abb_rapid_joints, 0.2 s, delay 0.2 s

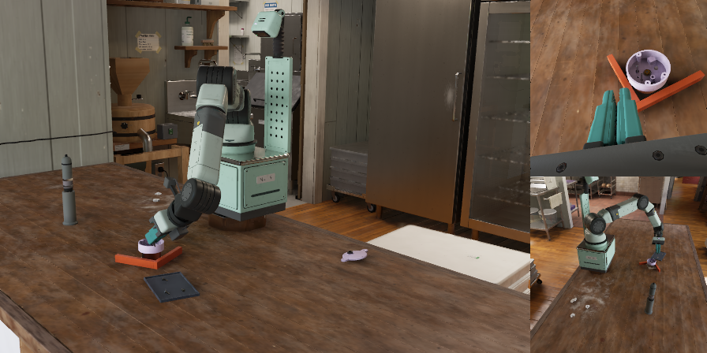R joints -44 69 -2 74 -39 76 -30, 443 193 99, 10 -78 -62, -99 -12 -1, 6. Camera 1214 1442 597, -66 -71 -23, -74 68 1
MoveAbsJ [-44.3,69.1,-1.7,74.4,-39.2,76.3,-29.9], vmax, fine, tool0;
g_MoveTo 6.3;

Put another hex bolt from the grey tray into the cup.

MoveAbsJ [-54.1,69.9,-9.3,88.4,-54.9,71.6,-24.4], vmax, fine, tool0;
g_MoveTo 4.2;
